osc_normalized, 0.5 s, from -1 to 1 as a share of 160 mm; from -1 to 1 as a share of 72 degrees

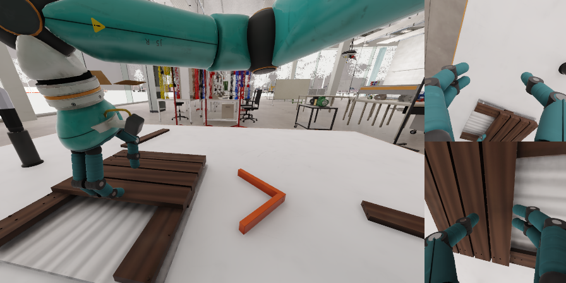R 477 -16 73, 21 -17 -96, -76 60 -27, 51, tips 0 -34 145, 12 34 146, -12 34 146. L 601 376 169, 0 0 -100, 96 -29 0, 79, tips 0 49 145, 12 -48 147, -12 -48 146. Base. Head -30 20. Camera 181 -47 230, 81 -47 -34, -50 -87 0

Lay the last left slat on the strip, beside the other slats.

[-0.013, -0.009, 0.073, 0.008, 0.007, 0.000, 0.09, 0.000, -0.020, 0.000, 0.000, 0.021, 0.000, 0.000, 0.021, 0.000, 0.000, 0.000, 0.000, 0.000, 0.000, 0.000, -0.27, 0.000, 0.000, 0.000, 0.000, 0.000, 0.000, 0.000, 0.000, 0.000, 0.000, 0.000, 0.000, 0.000, 0.000]
